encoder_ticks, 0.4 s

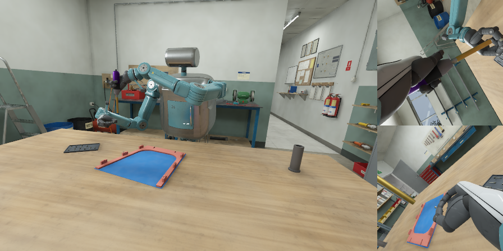R joints 26 12 22 100 85 -84 30, 525 -213 124, -8 99 -9, 99 7 -13, 0, tips 18 40 106, 19 53 108, 7 45 63. L joints 98 -1 -68 87 59 -43 -56, 557 -225 318, 81 -46 -36, 51 86 3, 0, tips 66 -95 79, 21 -30 77, 5 -27 63. Torso joints 189. Base. Camera 1193 523 353, -89 -39 -24, -41 91 4
2340,2190,2301,3189,3011,1097,2391,0,18,40,106,19,53,108,7,45,63,3163,2036,1278,3036,2724,1559,1408,0,66,-95,79,21,-30,77,5,-27,63,189,0,0,2048

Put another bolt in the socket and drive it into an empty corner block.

2341,2184,2269,3106,3184,1100,2323,0,19,45,103,20,48,105,7,45,63,3163,2036,1278,3035,2727,1557,1408,0,65,-95,80,21,-31,69,6,-32,57,189,0,0,2048
